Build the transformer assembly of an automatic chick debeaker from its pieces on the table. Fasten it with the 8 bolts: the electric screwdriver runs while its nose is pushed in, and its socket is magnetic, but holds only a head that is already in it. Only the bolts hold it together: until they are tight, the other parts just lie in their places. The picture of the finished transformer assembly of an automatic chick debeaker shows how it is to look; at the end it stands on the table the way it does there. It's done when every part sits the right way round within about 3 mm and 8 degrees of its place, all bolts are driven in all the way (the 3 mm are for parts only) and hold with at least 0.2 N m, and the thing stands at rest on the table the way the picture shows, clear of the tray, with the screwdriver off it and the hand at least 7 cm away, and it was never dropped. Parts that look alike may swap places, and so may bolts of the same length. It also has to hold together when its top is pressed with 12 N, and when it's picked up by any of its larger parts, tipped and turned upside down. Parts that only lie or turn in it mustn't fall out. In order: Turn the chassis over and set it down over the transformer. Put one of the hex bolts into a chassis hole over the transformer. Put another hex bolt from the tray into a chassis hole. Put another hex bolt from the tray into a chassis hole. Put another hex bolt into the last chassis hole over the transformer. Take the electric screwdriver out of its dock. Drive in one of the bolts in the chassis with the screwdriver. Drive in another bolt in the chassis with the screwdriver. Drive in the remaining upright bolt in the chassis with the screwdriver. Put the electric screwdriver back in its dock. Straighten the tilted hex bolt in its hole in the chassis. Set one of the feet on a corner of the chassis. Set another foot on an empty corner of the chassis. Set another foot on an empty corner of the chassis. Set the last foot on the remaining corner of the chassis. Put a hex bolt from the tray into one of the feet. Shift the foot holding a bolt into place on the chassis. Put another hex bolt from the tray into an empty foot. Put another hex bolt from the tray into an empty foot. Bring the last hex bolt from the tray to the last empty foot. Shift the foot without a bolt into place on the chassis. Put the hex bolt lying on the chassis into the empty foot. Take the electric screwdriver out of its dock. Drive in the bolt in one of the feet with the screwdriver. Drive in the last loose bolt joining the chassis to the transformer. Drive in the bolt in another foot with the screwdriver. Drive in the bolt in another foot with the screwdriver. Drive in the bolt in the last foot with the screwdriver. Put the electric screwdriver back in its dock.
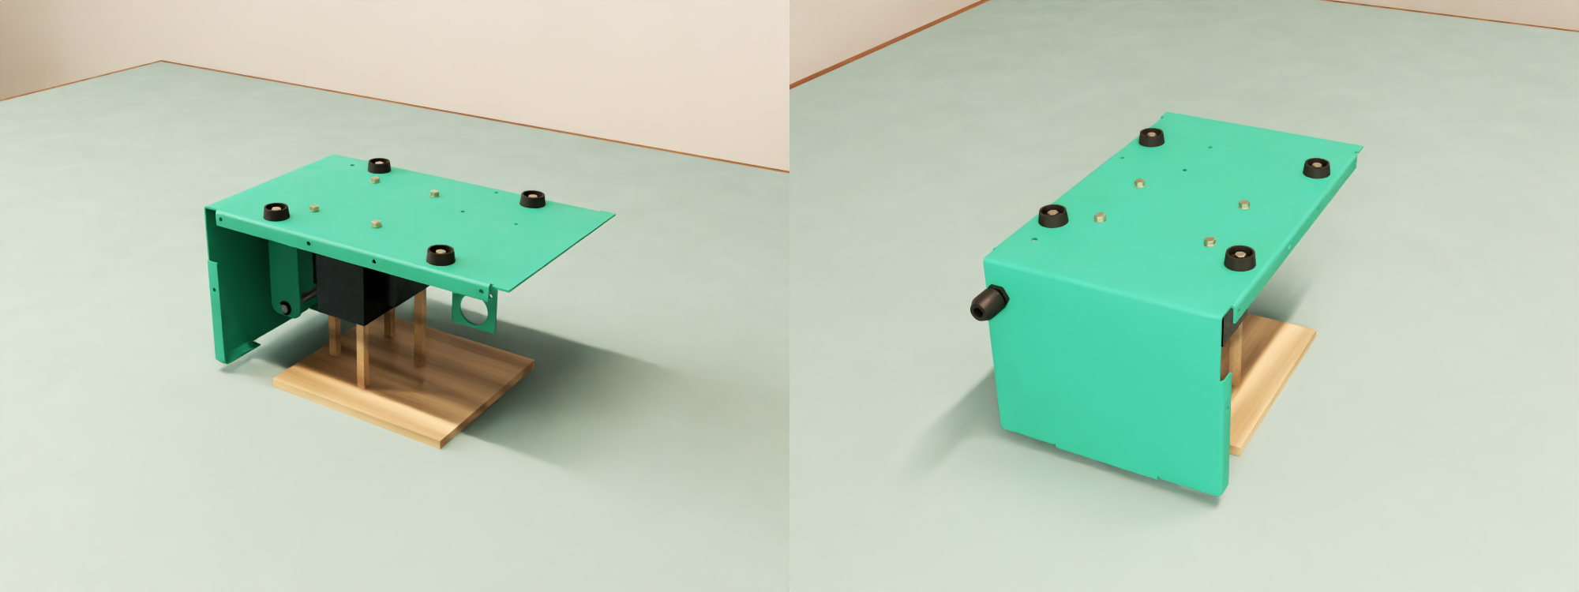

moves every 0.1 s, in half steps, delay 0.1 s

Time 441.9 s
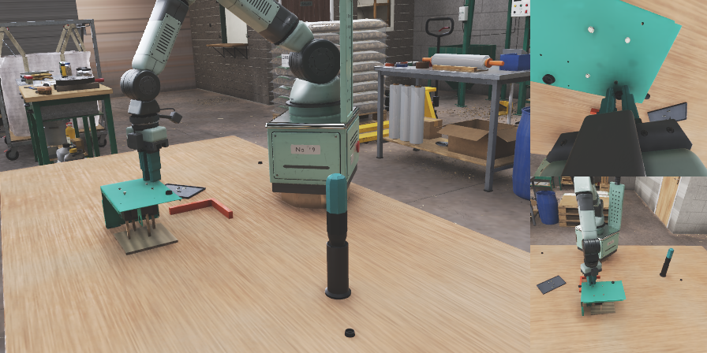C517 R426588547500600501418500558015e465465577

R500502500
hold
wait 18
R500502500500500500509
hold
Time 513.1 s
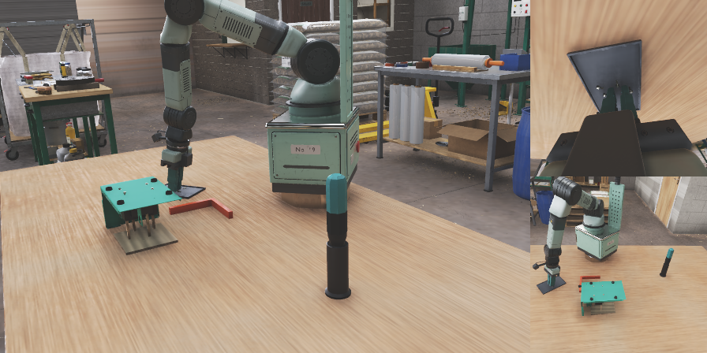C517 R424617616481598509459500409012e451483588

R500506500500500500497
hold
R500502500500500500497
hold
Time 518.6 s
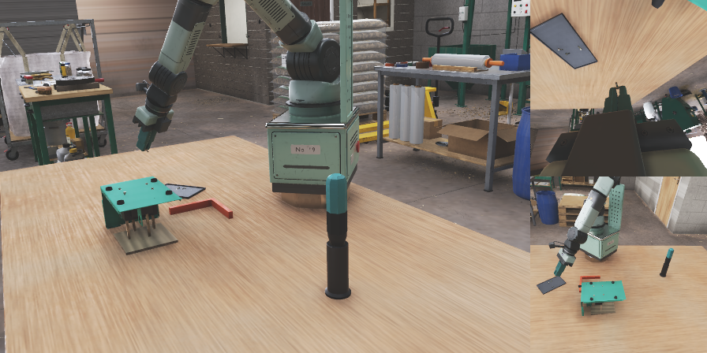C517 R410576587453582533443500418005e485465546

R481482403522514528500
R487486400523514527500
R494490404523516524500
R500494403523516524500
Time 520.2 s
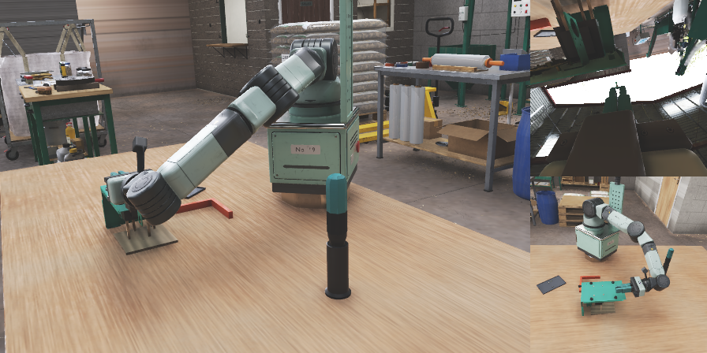C517 R417577509446505584416500446005e498540513

R496526502
R496516502
R499506502
hold
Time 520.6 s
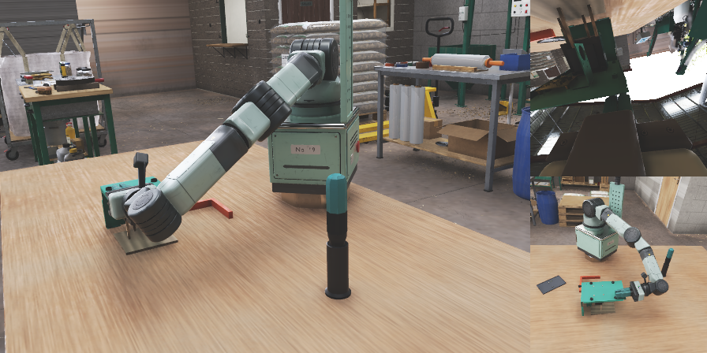C517 R416582509447505584416500446005e497544515

hold
Re483486504
hold
hold
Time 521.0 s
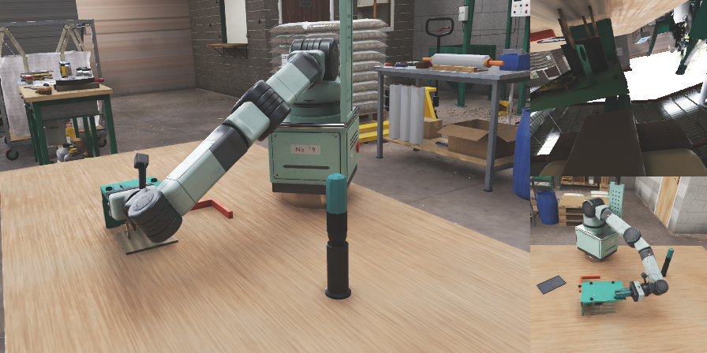C517 R416582510447505584415500447005e495542515

hold
hold
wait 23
R500502500
R500504500497500501500
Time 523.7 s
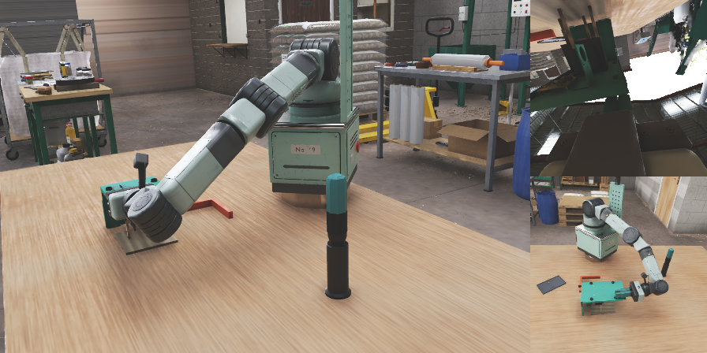C517 R416582509446505584416500446005e495542515

R500504500
R500504500
R500506500
R500506500
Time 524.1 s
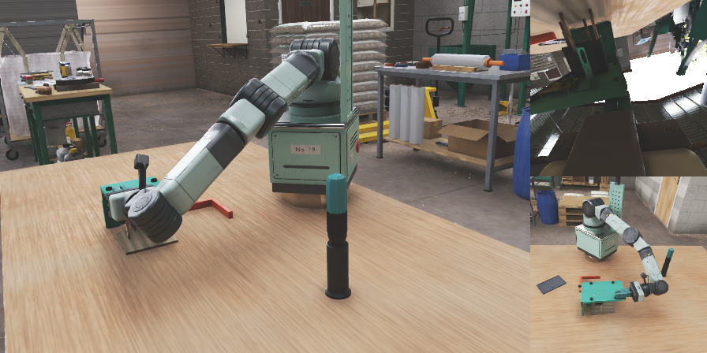C517 R416583509447506584416499446005e495542515

R500504500
R500504500
hold
R500502500
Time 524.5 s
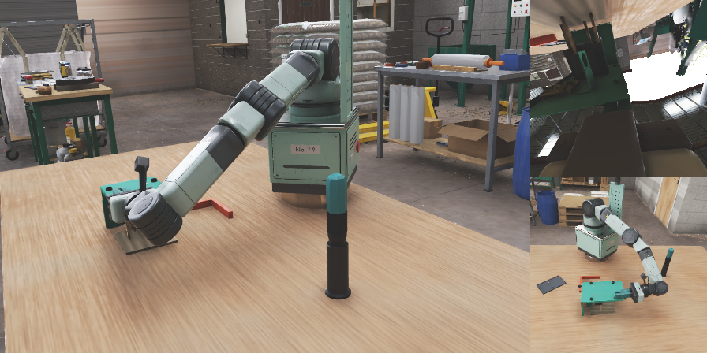C517 R416584509446506584416499446005e494543516

hold
hold
hold
hold
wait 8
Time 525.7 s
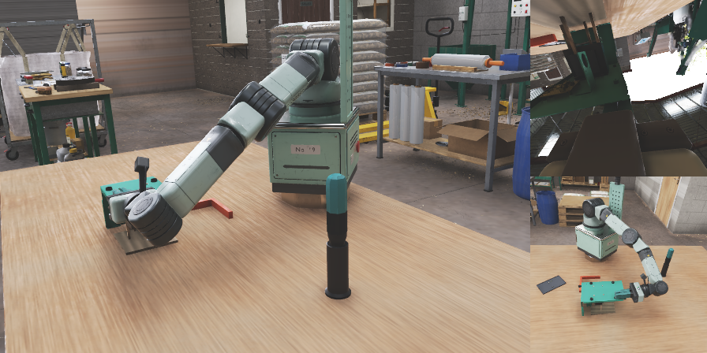C517 R416584509446506584416499446005e494544516

hold
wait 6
R500500500500500500509
hold
hold
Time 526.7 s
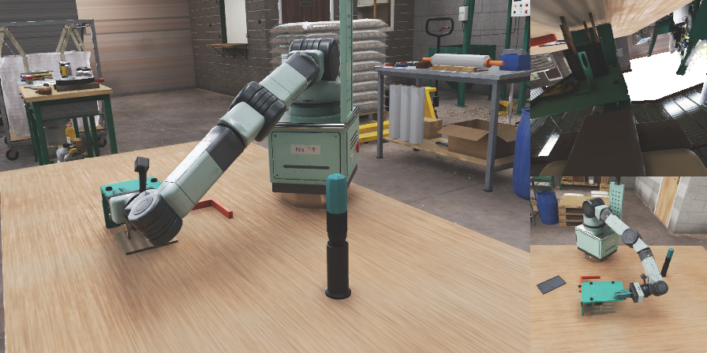C517 R416584509446506584416499446005e494544516

R500500500500500500509
R500500500500500500514
R500500500500500500504
R500500500500500500497
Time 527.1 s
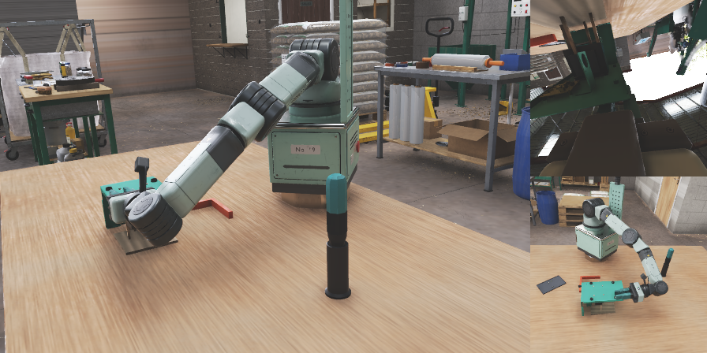C517 R416584509446506584416499446020e494544516

R500496500
R500492500500500500508
hold
hold
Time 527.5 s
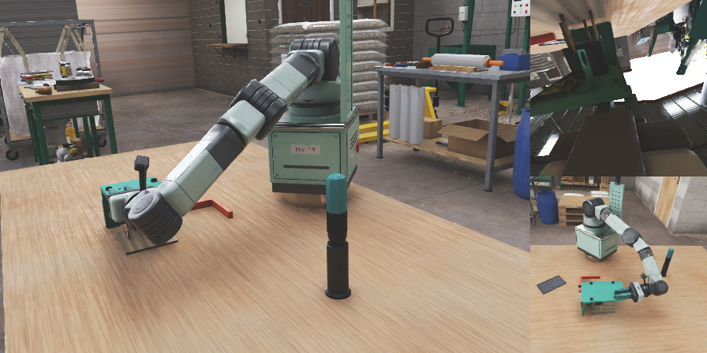C517 R416583510446506584416499446022e494543516

hold
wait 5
Re488490504
hold
hold
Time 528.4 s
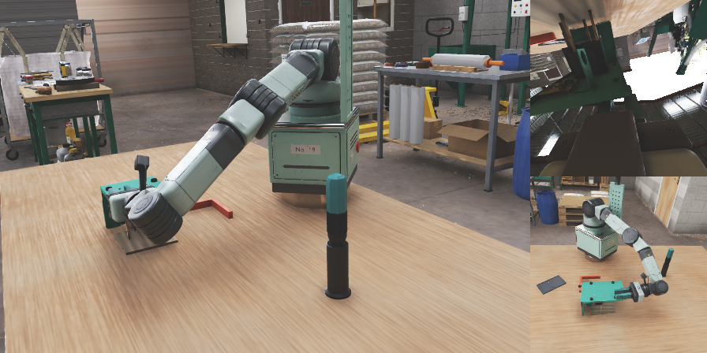C517 R416583509446506584416499446022e493541516

hold
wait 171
R500498500
R500488500
R500476500498502499506
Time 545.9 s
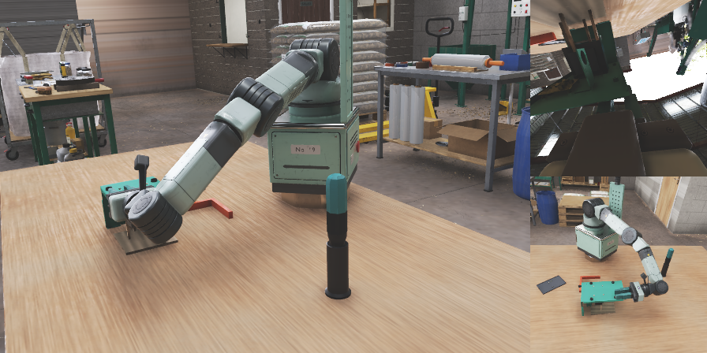C517 R416583509446506584416499446022e493541516

R499468502493506496500
R501474503486510491500
R502486504479516489497
R504500505474520486500
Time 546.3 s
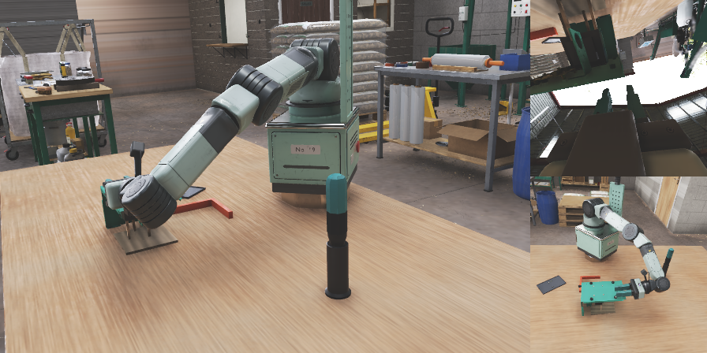C517 R416578510450512586413499450028e493534515

R501508506472522487500
R502508504472520487500
R502510504471520489500
R503508502471522489500
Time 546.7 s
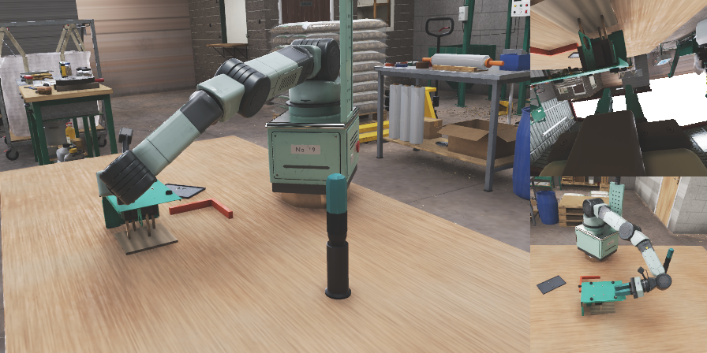C517 R417578511466534588407499464025e486530518

R503508502470522491500
R503508499469520492500
R503508499471520494500
R503506499470520495500
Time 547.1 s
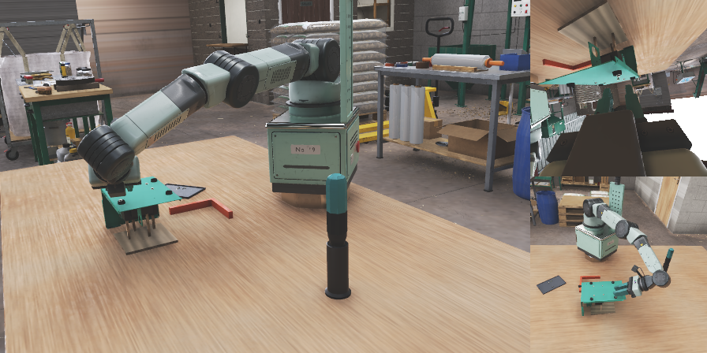C517 R418580511484557581402499481025e478524523

R503504499470520495500
R501504498469522497500
R499504497468522499500
R499502497469520500500
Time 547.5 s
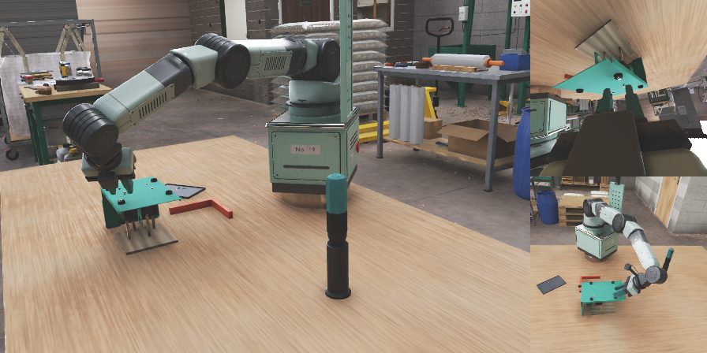C517 R418581511496572569400499495025e476516526

R500500496469520500500
R500500496468522501500
R500498496470520502500
R498496496471520505500
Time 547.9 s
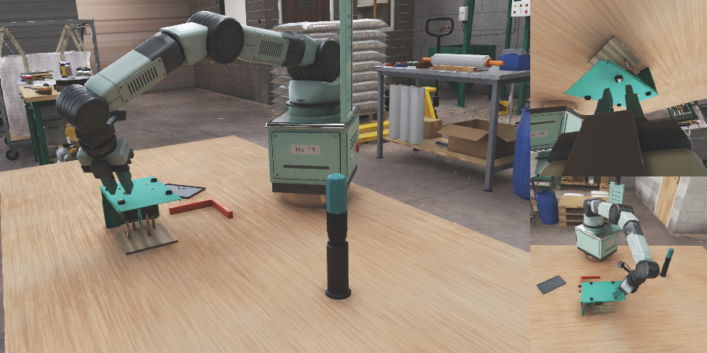C517 R418582510505586550401500511025e473503531

R499498494471520505500
R497496498470520507500
R496496495470520507500
R496496495471520508500
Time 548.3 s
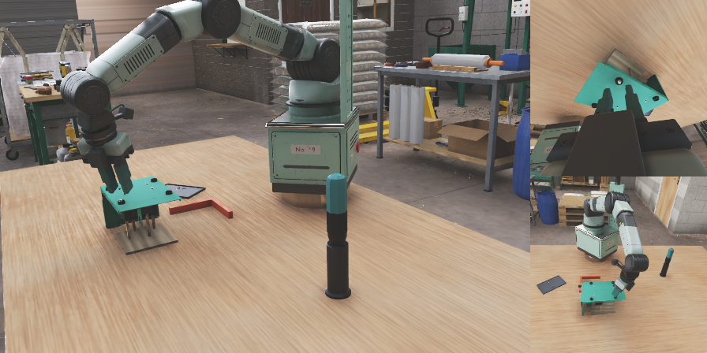C517 R418581509508596529404500526025e472490537

R496496495470522510500
R496502495472520511500
R495516497480514509500
R496526500487510506500
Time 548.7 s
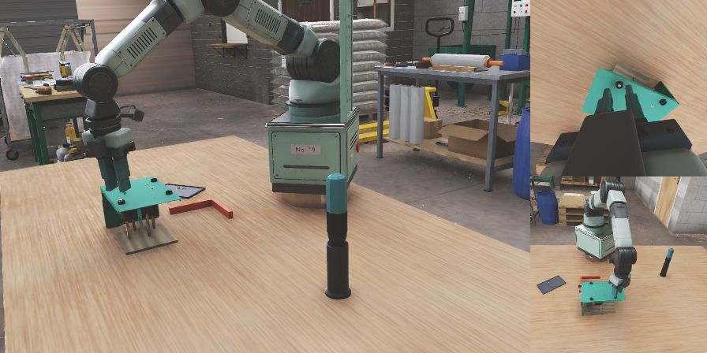C517 R417582508502600504409500542025e472479545

R500528500
R500522500
R500512500
hold
